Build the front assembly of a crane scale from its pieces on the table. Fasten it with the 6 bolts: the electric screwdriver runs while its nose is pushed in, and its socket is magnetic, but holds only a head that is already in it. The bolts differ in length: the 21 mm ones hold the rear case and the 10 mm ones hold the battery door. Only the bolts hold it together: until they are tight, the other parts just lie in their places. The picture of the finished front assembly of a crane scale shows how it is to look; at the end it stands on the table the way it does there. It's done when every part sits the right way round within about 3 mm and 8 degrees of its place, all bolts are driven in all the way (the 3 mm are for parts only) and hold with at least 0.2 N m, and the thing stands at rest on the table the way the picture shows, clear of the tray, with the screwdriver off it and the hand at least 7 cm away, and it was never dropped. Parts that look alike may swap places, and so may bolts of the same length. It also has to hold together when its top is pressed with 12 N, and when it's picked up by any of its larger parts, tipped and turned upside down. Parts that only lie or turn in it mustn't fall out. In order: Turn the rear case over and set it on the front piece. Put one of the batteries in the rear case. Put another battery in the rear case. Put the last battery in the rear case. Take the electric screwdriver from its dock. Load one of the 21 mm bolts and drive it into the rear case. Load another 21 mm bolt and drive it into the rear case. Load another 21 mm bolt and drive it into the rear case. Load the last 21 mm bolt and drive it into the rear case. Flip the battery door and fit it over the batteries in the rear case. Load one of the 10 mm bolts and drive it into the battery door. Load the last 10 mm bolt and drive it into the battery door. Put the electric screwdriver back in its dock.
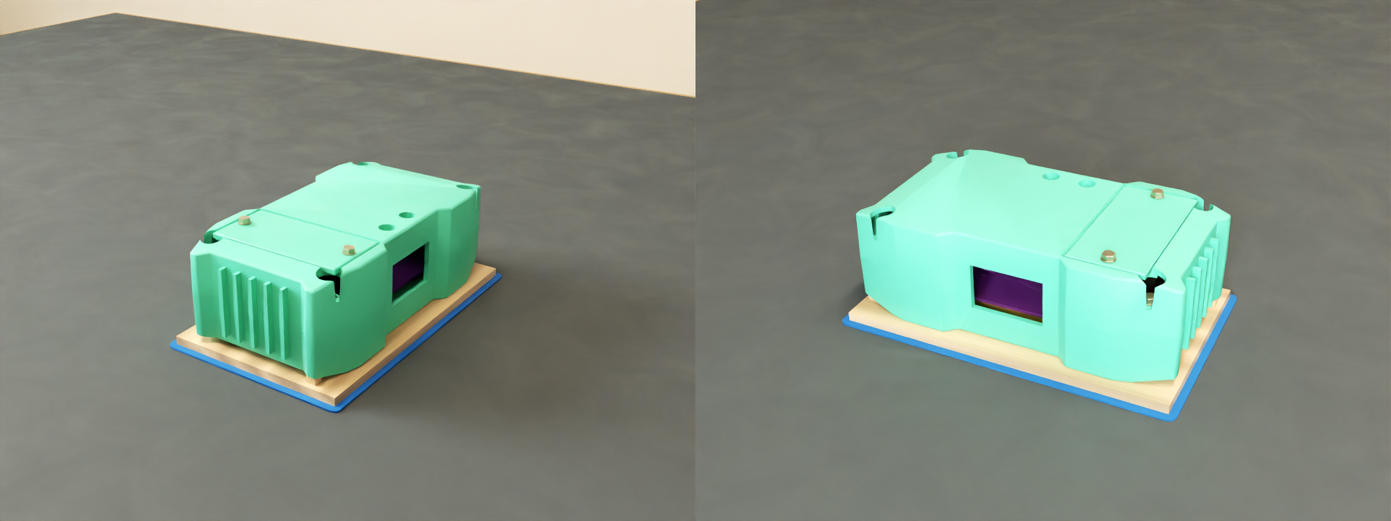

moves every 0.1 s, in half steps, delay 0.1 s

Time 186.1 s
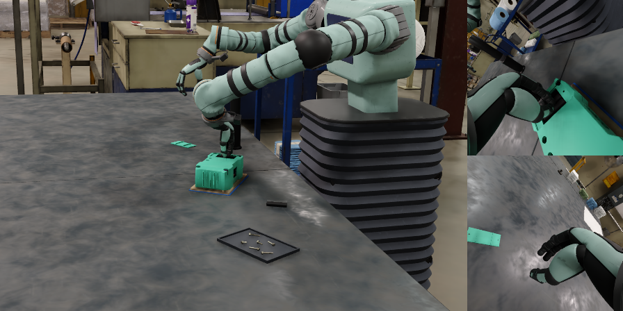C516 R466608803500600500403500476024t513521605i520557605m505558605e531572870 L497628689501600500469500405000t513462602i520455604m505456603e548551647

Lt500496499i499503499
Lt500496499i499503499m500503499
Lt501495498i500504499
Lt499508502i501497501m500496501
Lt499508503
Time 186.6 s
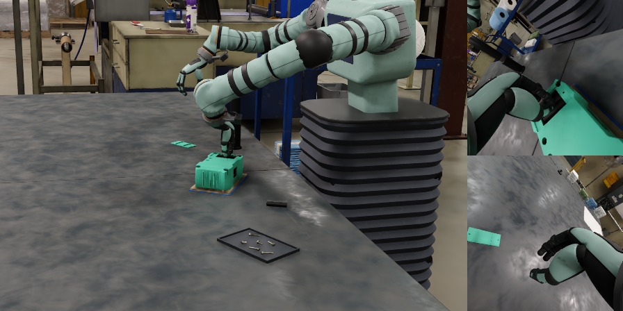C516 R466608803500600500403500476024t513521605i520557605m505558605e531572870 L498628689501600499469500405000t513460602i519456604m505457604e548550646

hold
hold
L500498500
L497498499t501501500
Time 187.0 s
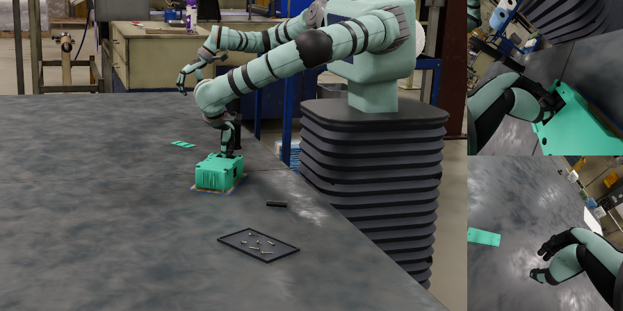C516 R466608803500600500403500476024t513521605i520557605m505558605e531572870 L498628689501600499469500405002t512468605i520453605m505453605e548550646

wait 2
Lt500502500
hold
Lt500503500
Lt500503501
hold
Li500499500m500499500
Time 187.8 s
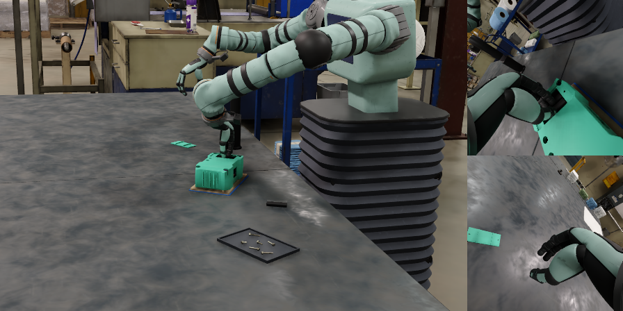C516 R466608803500600500403500476024t513521605i520557605m505558605e531572870 L497628689501600499469500405002t513468604i520453605m505453605e548551647

L502490499t499503501
L500478500t499504501
L492468502t500509500i500494500m500494500
L483464506t500503500i500496501m500497501
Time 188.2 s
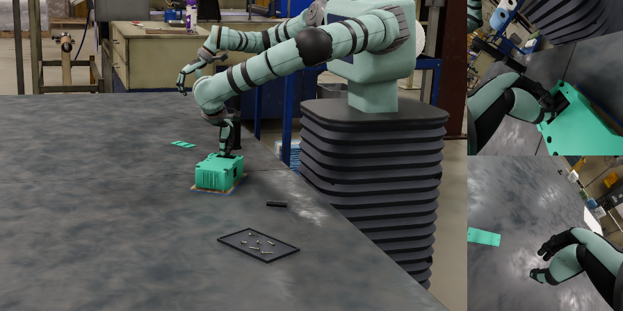C516 R466608803500600500403500476024t513521605i520557605m505558605e531572870 L497625689501600499468500405006t512471605i520452605m505452605e548549646

L481468506t500503499i500495500m500495500
L484474508t500505500i500494500m500494500
L489482506
L496490501
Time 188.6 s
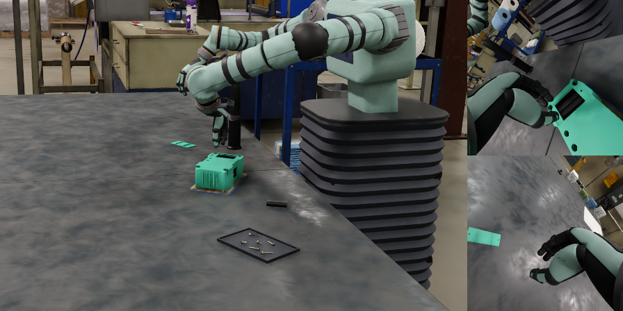C516 R466608803500600500403500476024t513521605i520557605m505558605e531572870 L492620691501600499469500405019t512477605i520445605m505445605e545547648

hold
hold
hold
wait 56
L506498492m500499500
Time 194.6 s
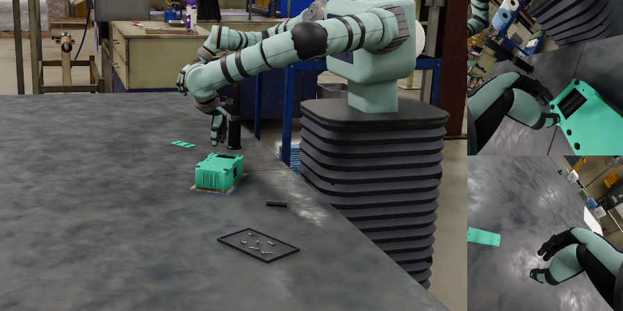C516 R466608803500600500403500476024t513521605i520557605m505558605e531572870 L492619690501600499469500405024t512479605i520443605m505443605e545546649

L514498479502498499500
L527498462502496499500t500501500i500499500
L542498442500494500500
L552498428500492500500t500501500i500498500m500499500
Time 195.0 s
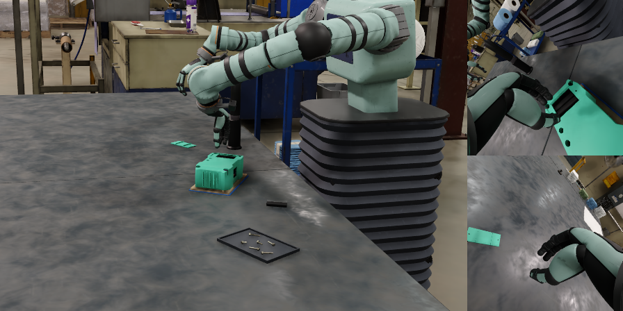C516 R466608803500600500403500476024t513521605i520557605m505558605e531572870 L495619686501600500470501405025t512479605i520442605m505442605e548546645

L556496421500492500500
L555498417500492500500t500502500m500498500
L553502417500492500500i500499500
L548516421499492498500i500499500
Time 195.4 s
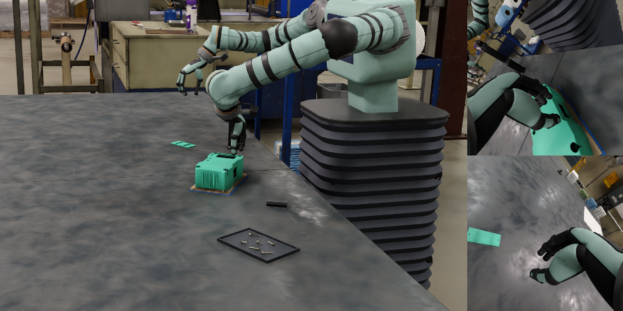C516 R466608803500600500403500476024t513521605i520557605m505558605e531572870 L506619669500600500476500403027t512480605i520441605m506441605e561543635

L543536427499492498500
L541550434500492500500
L541554438500494500500
L534546451500496500500
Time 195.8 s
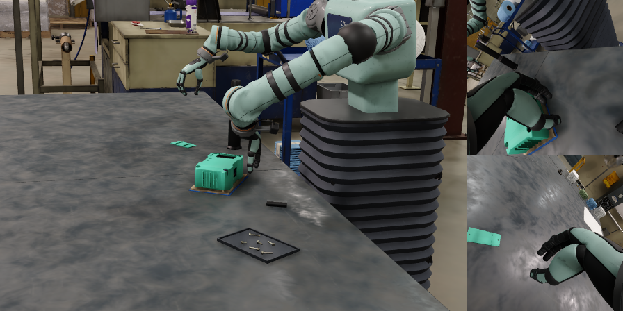C516 R466608803500600500403500476024t513521605i520557605m505558605e531572870 L516627652501600500482501402029t512482605i520440605m506440605e570545630

L523532467500496500500
L513516481
L504504494
L500498500498500501500
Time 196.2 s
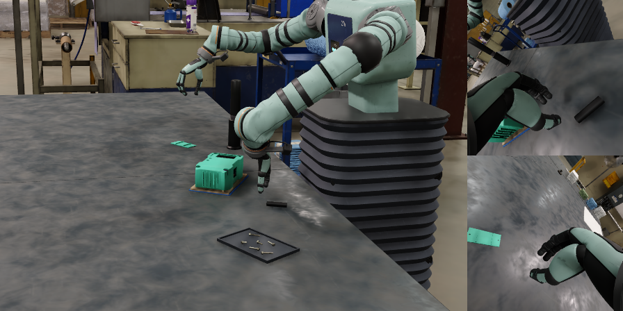C516 R466608802500600500403500476024t513521605i520557605m505558605e531572870 L521635644501600501485501401029t512482605i520440605m506440605e573550629

hold
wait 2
L503498501
hold
hold
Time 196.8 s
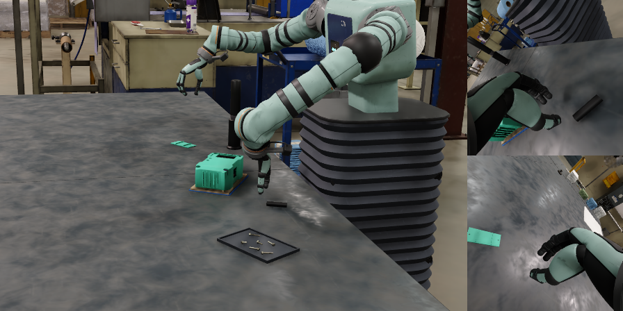C516 R466608802500600500403500476024t513521605i520557605m505558605e531572870 L521635644501600500485501401029t512482605i520440605m506440605e573550629

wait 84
L504496499
L510496492
L518498484
L527502472
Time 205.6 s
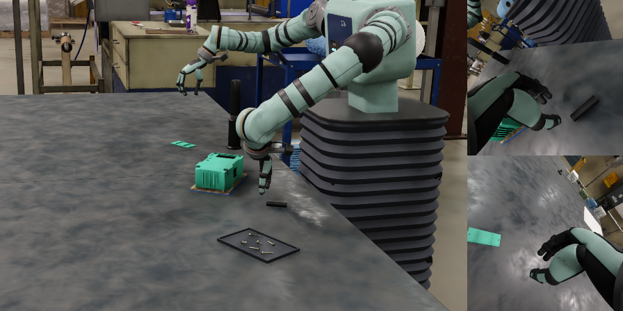C516 R466608802500600500403500476024t513521605i520557605m505558605e531572870 L522635643501600500485501401029t512482605i520440605m506440605e574549629

L533506466497498499500
L524516477
L511526490
L503526497
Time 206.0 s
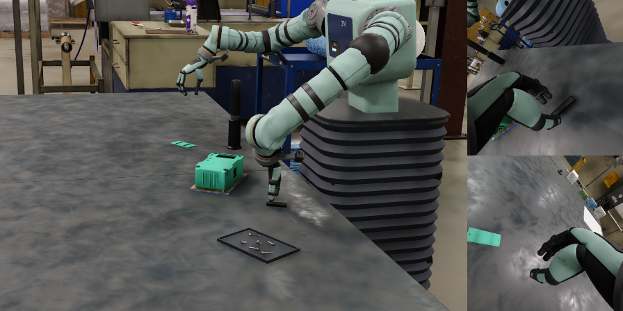C516 R466608802500600500403500476024t513521605i520557605m505558605e531572870 L527638637501600500486500401029t512482605i520440605m506440605e577550628

L501518502
L503508503
L503500501
Lt501500500
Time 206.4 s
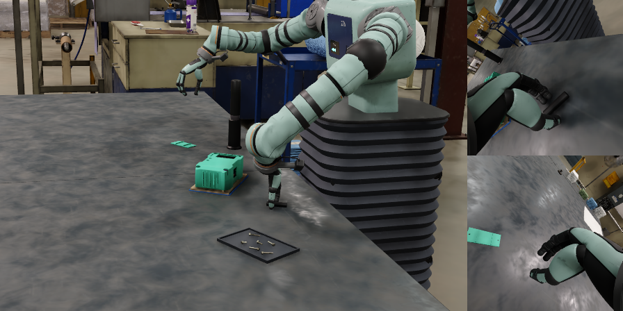C516 R466608802500600500403500476024t513521605i520557605m505558605e531572870 L527642637501600499486500401029t512482605i520440605m506440605e576553629

hold
hold
hold
Lt501501500
hold
hold
Lt502501500
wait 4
Lt499496500i500504500m500504500
Lt499495500i500505500m500505500
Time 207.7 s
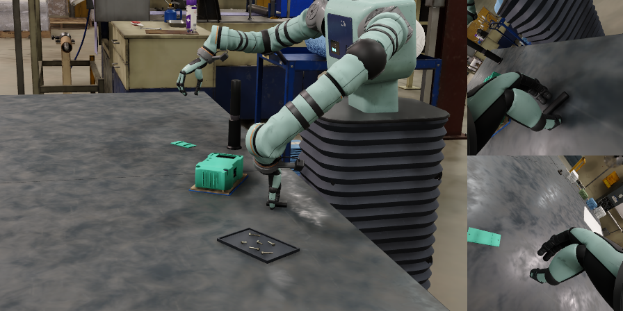C516 R466608802500600500403500476024t513521605i520557605m505558605e531572870 L527642637501600499486500401030t514482605i520440605m506440605e576553629

Lt499495500i500505500m500505500
Lt500495500i500506500m500505500
Lt500495500i500506500m500505500
Lt500495500i500506500m500505500
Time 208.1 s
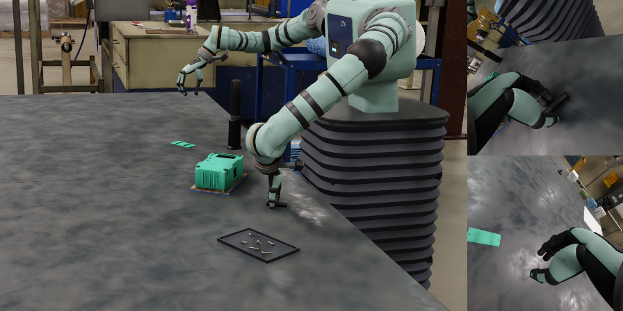C516 R466608803500600500403500476024t513521605i520557605m505558605e531572870 L527642637501600499486500401019t513477605i520445606m505446605e576553629

Lt500495500i500507499m500505500
Lt500495500i500508499m500505500
Lt500495500i500507500m500505500
Lt500498499i499501499m500501499
